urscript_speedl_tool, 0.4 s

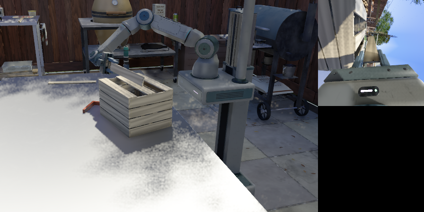R -217 426 1570, 56 0 -83, 18 -98 13, 42. Base. Camera 662, 1 37 93, 100 -2 0

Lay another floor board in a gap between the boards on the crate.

speedl(in_tool([-0.018, -0.005, 0.018, 0.00, 0.00, 1.08]), a=5)
rq_move(181)
set_base([0.000, 0.000, 0.000])
